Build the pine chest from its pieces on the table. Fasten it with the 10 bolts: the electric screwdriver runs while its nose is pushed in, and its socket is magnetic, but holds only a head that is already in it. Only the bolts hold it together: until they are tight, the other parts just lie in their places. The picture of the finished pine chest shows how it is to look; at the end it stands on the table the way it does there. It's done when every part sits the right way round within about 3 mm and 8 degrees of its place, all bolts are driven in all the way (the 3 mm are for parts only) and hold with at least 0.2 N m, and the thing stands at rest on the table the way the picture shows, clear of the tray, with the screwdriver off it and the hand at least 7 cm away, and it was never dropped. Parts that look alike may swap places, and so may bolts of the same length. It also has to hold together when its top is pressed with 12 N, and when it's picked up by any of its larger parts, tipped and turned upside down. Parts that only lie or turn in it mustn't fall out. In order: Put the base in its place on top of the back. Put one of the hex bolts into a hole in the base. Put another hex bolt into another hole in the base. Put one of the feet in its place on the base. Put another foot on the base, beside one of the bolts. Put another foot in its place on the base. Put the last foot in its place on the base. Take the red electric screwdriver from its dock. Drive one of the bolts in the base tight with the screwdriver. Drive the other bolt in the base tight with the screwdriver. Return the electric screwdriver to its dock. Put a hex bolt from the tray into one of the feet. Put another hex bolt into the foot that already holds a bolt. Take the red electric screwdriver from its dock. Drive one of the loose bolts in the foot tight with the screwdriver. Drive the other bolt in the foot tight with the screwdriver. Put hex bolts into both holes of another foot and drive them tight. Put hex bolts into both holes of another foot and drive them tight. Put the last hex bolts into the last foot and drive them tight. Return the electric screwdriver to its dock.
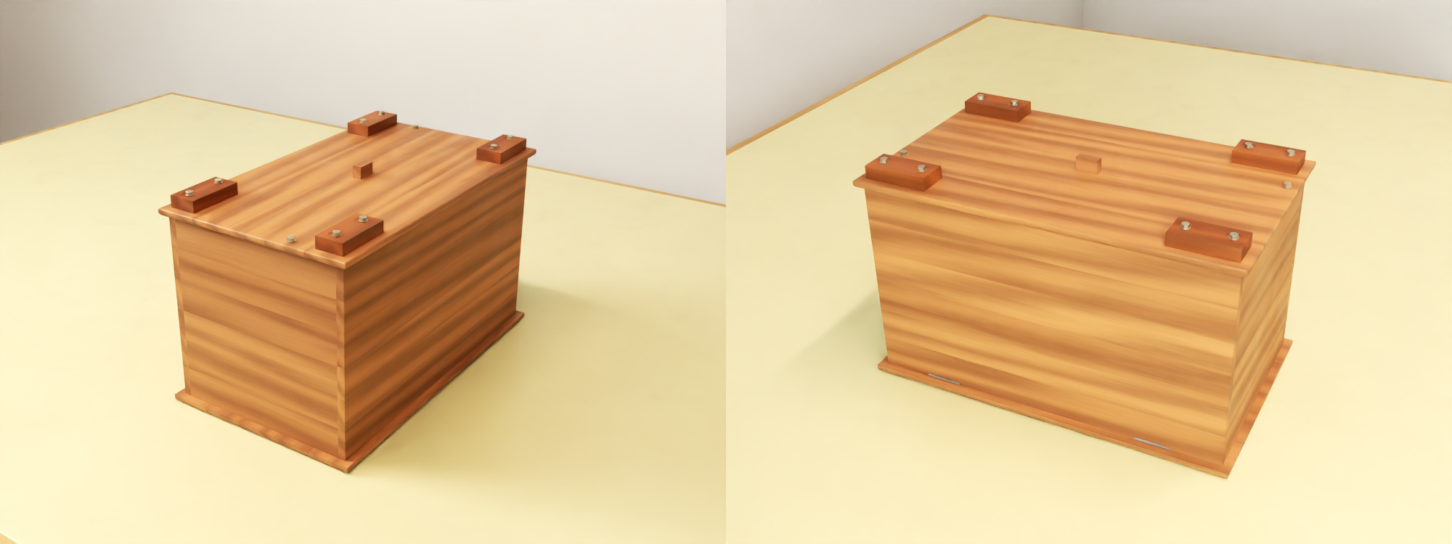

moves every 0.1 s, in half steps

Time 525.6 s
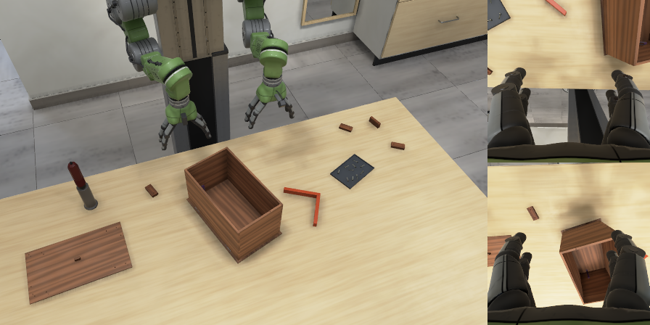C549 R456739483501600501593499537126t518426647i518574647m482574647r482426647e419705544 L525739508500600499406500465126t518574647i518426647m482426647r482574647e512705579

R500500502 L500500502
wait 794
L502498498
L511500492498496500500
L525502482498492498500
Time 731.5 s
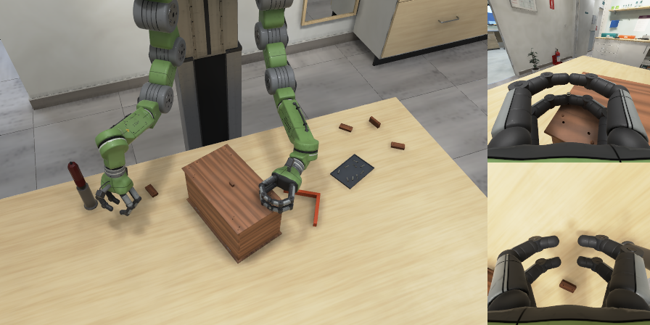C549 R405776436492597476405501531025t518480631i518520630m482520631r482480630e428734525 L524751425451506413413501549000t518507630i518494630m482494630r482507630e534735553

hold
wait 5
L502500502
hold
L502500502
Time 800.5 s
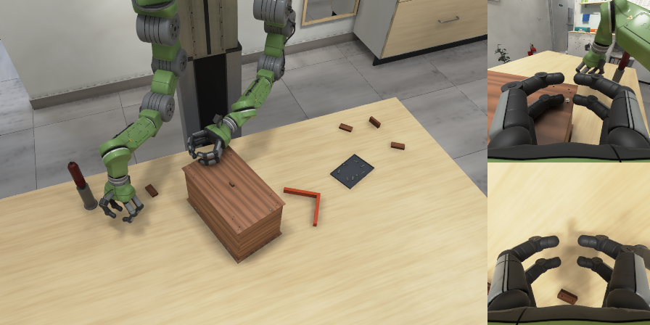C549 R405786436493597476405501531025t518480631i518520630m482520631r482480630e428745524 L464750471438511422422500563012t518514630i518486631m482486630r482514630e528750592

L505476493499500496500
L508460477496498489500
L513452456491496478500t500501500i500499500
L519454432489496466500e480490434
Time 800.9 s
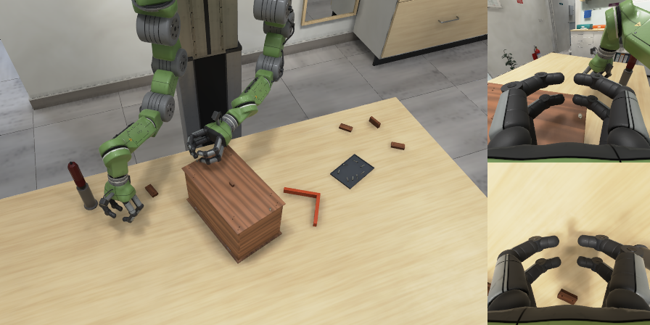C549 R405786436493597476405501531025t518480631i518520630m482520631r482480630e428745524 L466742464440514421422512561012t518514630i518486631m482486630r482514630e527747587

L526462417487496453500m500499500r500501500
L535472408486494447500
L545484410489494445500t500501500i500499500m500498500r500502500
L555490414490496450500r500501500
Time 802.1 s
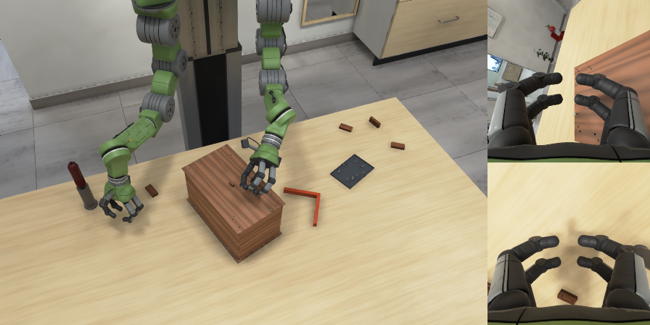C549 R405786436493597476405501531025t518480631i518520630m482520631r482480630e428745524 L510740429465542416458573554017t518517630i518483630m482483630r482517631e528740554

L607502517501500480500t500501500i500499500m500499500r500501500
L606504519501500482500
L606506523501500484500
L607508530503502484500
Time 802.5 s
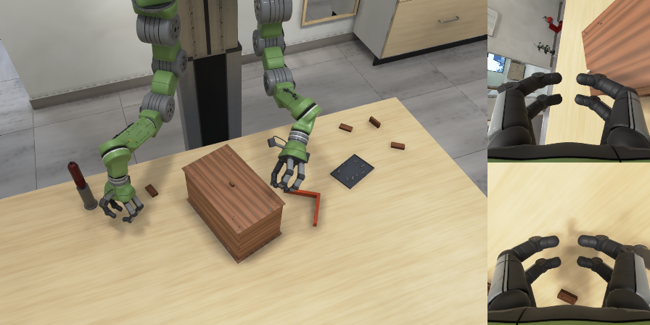C549 R405786436493597476405501531025t518480631i518520630m482520631r482480630e428745524 L535741434471547416469578554019t518518630i518483631m482482630r482518631e533739555

L606508536503502484500i500499500m500499500
L605508539503500484500
L602508545502500486500
L597506548502502488500
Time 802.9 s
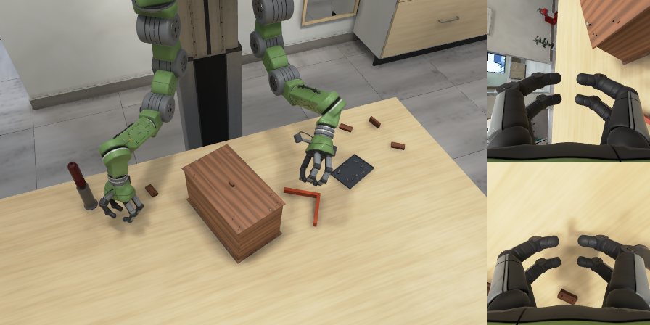C549 R405786436493597476405501531025t518480631i518520630m482520631r482480630e428745524 L557743442476551418478580556020t518518630i518482631m482482631r482518631e539739557

L595506554502502488500t500501500r500501500
L592504560502502486500
L591506566504500487500
L588506567504500488500
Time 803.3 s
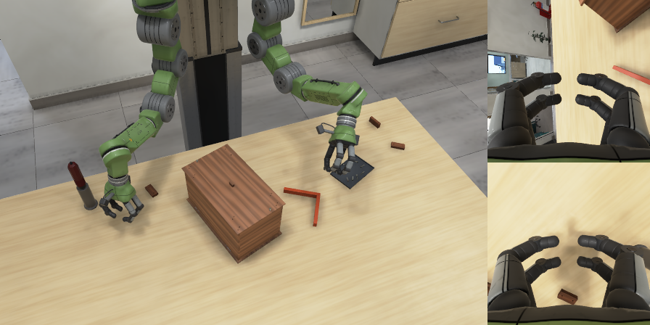C549 R405786436493597476405501531025t518480631i518520630m482520631r482480630e428745524 L577745454480555419486581558021t518519630i518482631m482482631r482519631e544739560

L586508569504502488500i500499500m500499500
L582508570504502487500
L577508573504502487500
L573510577504502488500
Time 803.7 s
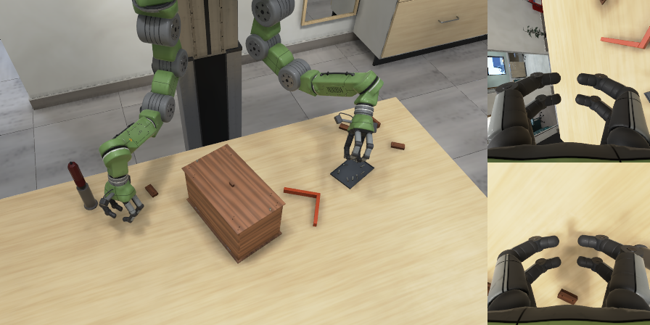C549 R405786436493597476405501531025t518480631i518520630m482520631r482480630e428745524 L594747469483558420495580559022t518519630i518481631m482481631r482519631e549738564

L570512582504502488500t500501500r500501500
L565512586504502487500
L560512589506504487500
L558514591506504487500
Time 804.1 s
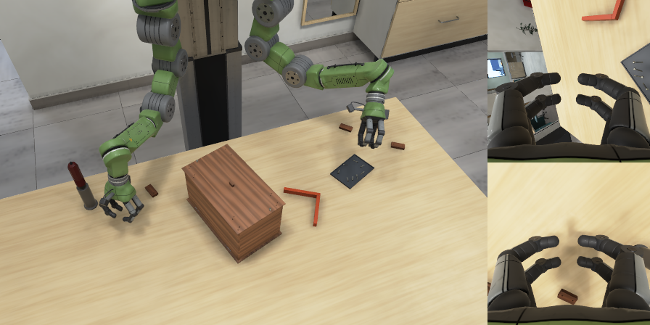C549 R405786436493597476405501531025t518480631i518520630m482520631r482480630e428745524 L608750487487562422504579562023t518519630i518481631m482481631r482520631e552738569

L556514592507504485500i500499500m500499500
L552512594507504485500
L547512597507504483500
L545514597509504483500
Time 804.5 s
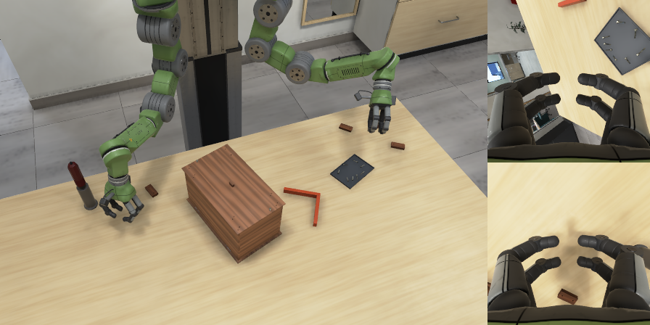C549 R405786436493597476405501531025t518480631i518520630m482520631r482480630e428745524 L619753507492566425514575564024t518520630i518480631m482480631r482520631e554738575

L543518598511506482500
L540520600511508482500
L536524599513508480500
L536526599514508478500
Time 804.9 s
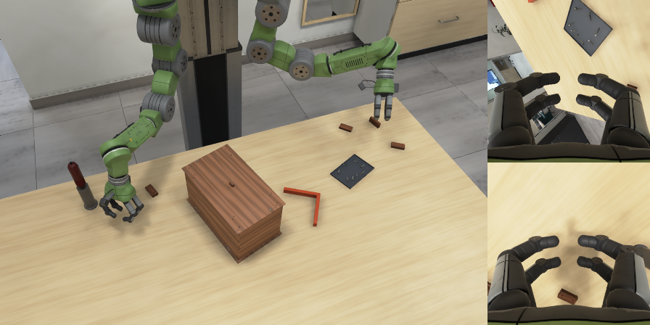C549 R405786436493597476405501531025t518480631i518520630m482520631r482480630e428745524 L627757525497571430526568568024t518520630i518480631m482480631r482520631e557738580

L535528597518510477500
L531532594520512475500
L528540592525516474500
L524550589527518472500
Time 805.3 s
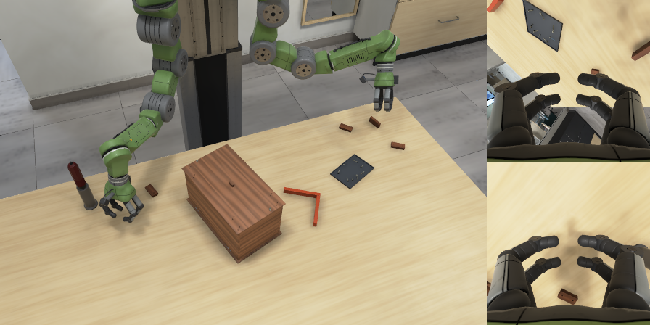C549 R405786436493597476405501531025t518480631i518520630m482520631r482480630e428745524 L635766547505581442546550573024t518520630i518480631m482480631r482520631e558739584

L521556584531522473500
L517564582537526474500
L510570577542532477500
L501572569548536481500
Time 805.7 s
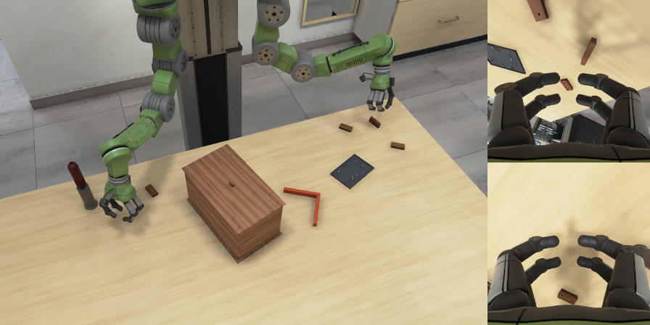C549 R405786436492597476405501531025t518480631i518520630m482520631r482480630e428745524 L638780565511592463568521570024t518520630i518480631m482480631r482520631e558745586

L492570560547536487500
L484566548540532492500
L482554534529526497500
L485536520518516499500
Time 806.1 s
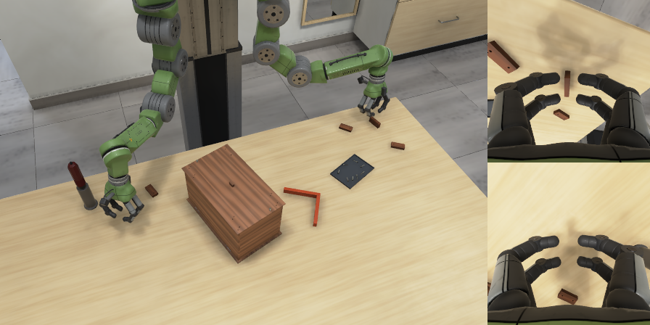C549 R405786436492597476405500531025t518480631i518520630m482520631r482480630e428745524 L635793574509598484582502557024t518520630i518480631m482480631r482520631e555750585

L490518509
L493508503
hold
hold
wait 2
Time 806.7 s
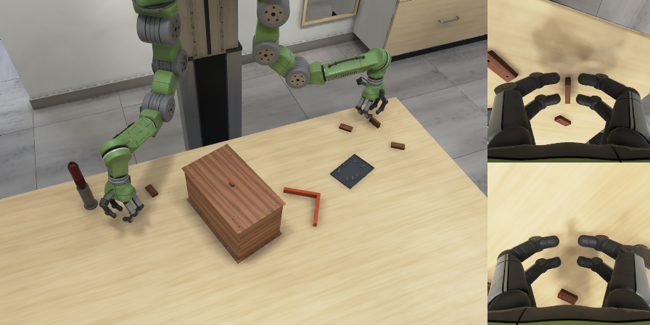C549 R405786436492597476405500531025t518480631i518520630m482520631r482480630e428745524 L634794575509599486583500556024t518520630i518480631m482480631r482520631e554751584

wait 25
L498504502
L498510502
L495518503
L495522503500500498500
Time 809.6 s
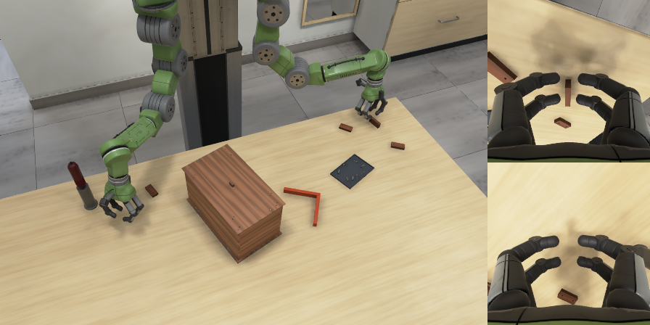C549 R405786436492597476405500531025t518480631i518520630m482520631r482480630e428745524 L634797575509599486583500556024t518520630i518480631m482480631r482520631e553752584

L498522502
L498520502
L500514502
L498510502t500497501i500503500m500503500r500497500
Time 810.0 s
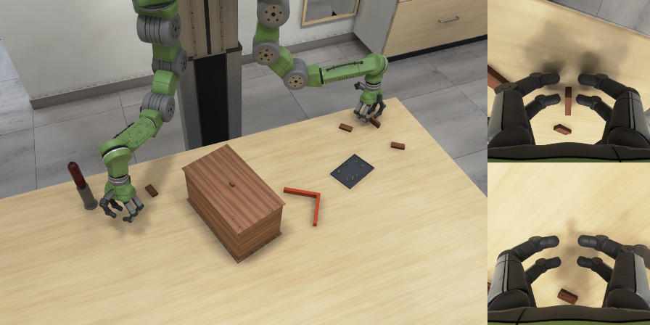C549 R405786436492597476405501531025t518480631i518520630m482520631r482480630e428745524 L634801575510599486583500556024t518520630i518480631m482480631r482520631e552753584

Lt500495501i500505500m500505500r500495500
Li500505500m500505500r500495500
L500498500t500496500i500505500m500505500r500495500
Li500505500m500505500r500495500
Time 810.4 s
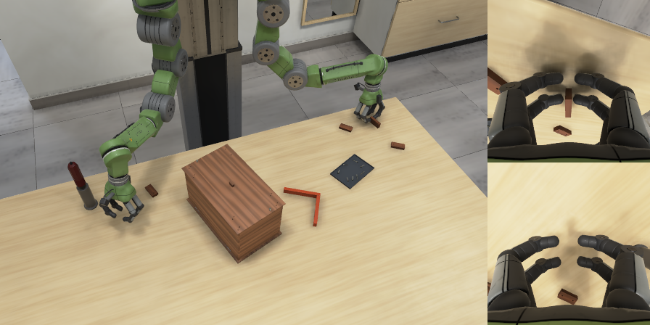C549 R405786436492597476405500531025t518480631i518520630m482520631r482480630e428745524 L634802575510599486583500556013t518514631i518485631m482485631r482514631e552753584

Lt500497500i500505500m500505500r500495500
Lt500497500i500505500m500505500r500495500
Lt500496500i500505500m500500499r500500499
Lt500496499i500505500m500500499r500500499
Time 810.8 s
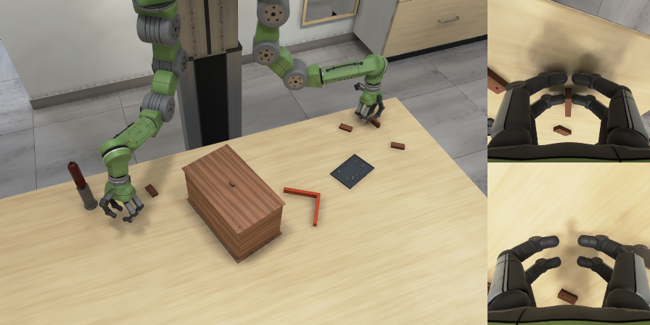C549 R405786436492597476405500531025t518480631i518520630m482520631r482480630e428745524 L634802575510599486583500556003t518510631i518491631m482488631r482512632e552753584

Lt500496499i500505500
Lt500496500
Lt500496500
Lt500499498i500504497m500503498r500496498
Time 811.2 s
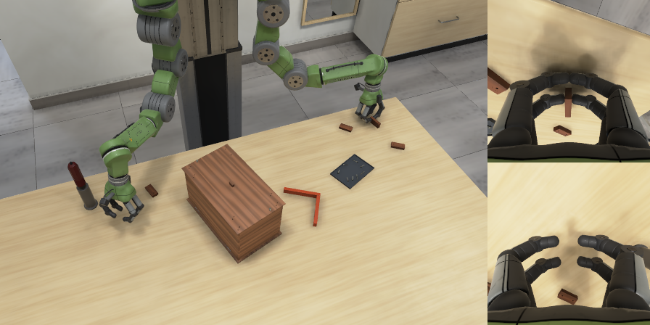C549 R405786436492597476405500531025t518480631i518520630m482520631r482480630e428745524 L634802575510599486583500556000t518507631i518494632m482487631r482512631e552753584

Lt500498497i500507495m500507497r500493497
Lt500497496i500509494m500509496r500491495
Lt500496497m500508496
hold
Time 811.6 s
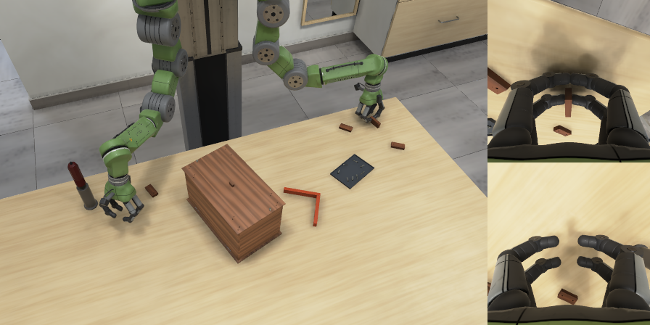C549 R405786436492597476405500531025t518480631i518520630m482520631r482480630e428745524 L634802575510599486583500556000t518507630i518496630m482489630r482511630e552753584

Le498482500
Re500498500
hold
hold
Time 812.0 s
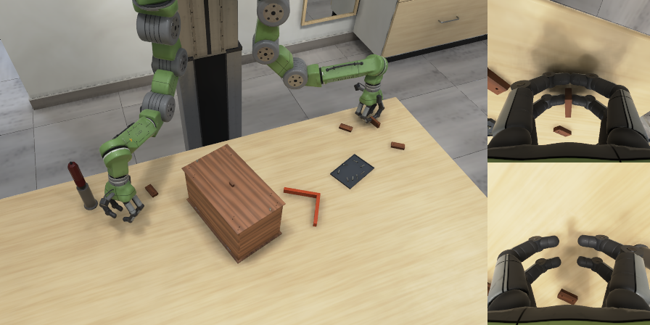C549 R405786436492597476405500531025t518480631i518520630m482520631r482480630e428745524 L634802575510599486583500556000t518507630i518496630m482489630r482510630e551752584

hold
hold
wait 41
R500494502500502502500 L500494502500498500500
R500482502499504504500 L500488500
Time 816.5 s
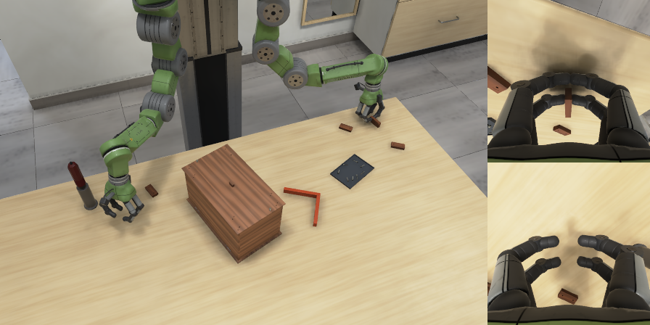C549 R405785436491597476405500532025t518480631i518520630m482520631r482480630e428745524 L634801575510599486582500557000t518507630i518496630m482489630r482510630e552752584

R500470500494510509500 L503474494494496501500
R501460496489520520500 L508458489486490502500
R499458494481530531500t500499500i500501500m500501500r500499500 L508446477475482506500e515472507
R496458489471536540500 L504438462462474510500
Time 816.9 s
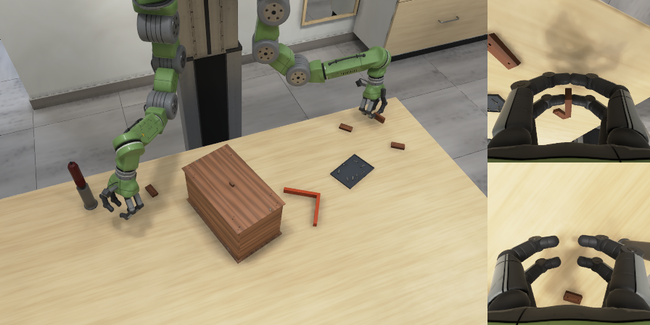C549 R404777435471591469413488548025t518479631i518521631m482521631r482479630e430745527 L635792570509596475577510564000t518507630i518496630m482489630r482510630e554749585

R495456483460534544500i500501500m500501500r500499500e525526531 L496434449453468517500
R500450478450528547500t500499500m500501500r500499500 L485438443449466524500
R508438475442520543500t500499500i500501500m500501500r500499500 L476436433451468528500
R519426473437510538500r500499500 L470436426454470533500
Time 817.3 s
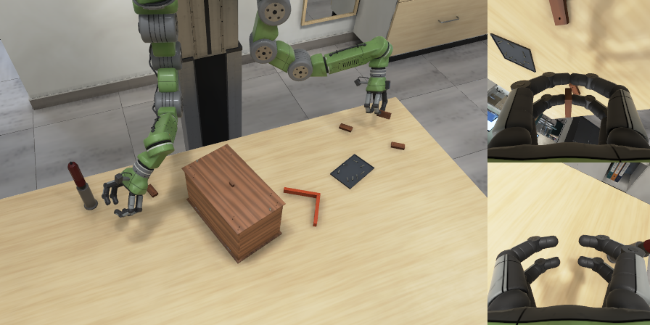C549 R404765430439561450429485568028t518478631i518522631m482522631r482478630e435750533 L632779557504584445556544571000t518507630i518496630m482489630r482510630e555744586

R532418475438498534500t500499500i500501500m500501500r500499500 L466440422460476536500
R544414479439490528500 L465444417463480539500
R553414484443484525500 L465450417467484541500
R561416488446480520500 L465454417469486542500
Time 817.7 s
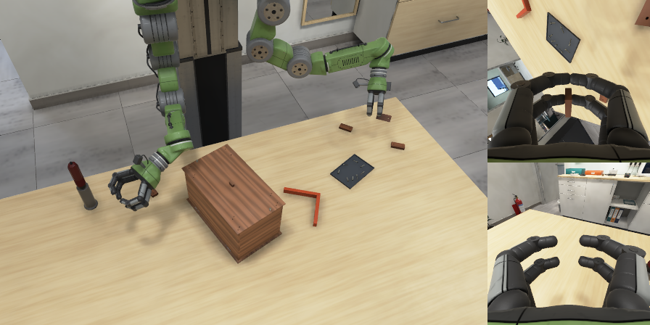C549 R412749425434527430427498568029t518478631i518523631m482522631r482478631e436754541 L626768542493570429533569564000t518507630i518496630m482489630r482510630e554739585

R566422491450476518500t500499500i500501500m500501500r500499500 L465454417473488542500
R570428495455474515500 L463454417477490541500e498478486
R575432502461470514500e494514523 L459456416479492541500
R580434507464468512500 L455458416481494541500
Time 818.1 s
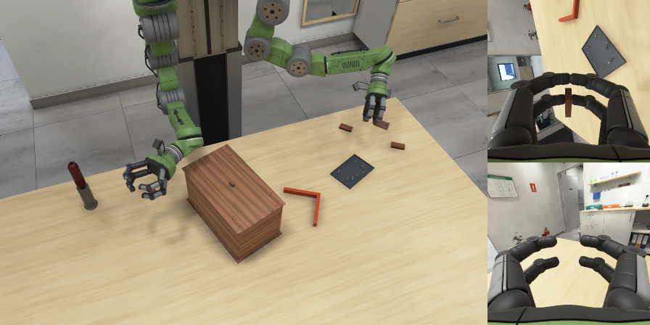C549 R430731423450493414414509550031t518477631i518523631m482523631r482477631e435756546 L617758522480551417501585552000t518507630i518496630m482489630r482510630e553736582

R583438512466466513500 L453460415483496542500
R585438516470464511500 L455456414485498542500
R588450522474464512500 L453460413487498542500
R591456525476464512500 L449460415489498543500
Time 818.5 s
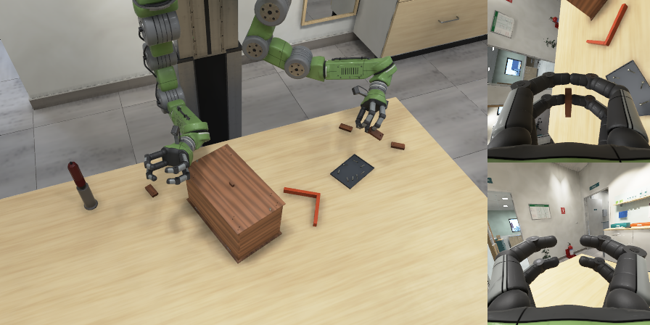C549 R446719426470473409405511528031t518477631i518523631m482523631r482477631e433758550 L608750506470538413478586545000t518507630i518496630m482489630r482510630e553735578

R591464527478462511500 L445464416491500543500e491490480
R591468529480460511500 L442466420491502543500
R592472533484460514500 L440466421493504545500
R593474538486460514500 L438466421495504546500
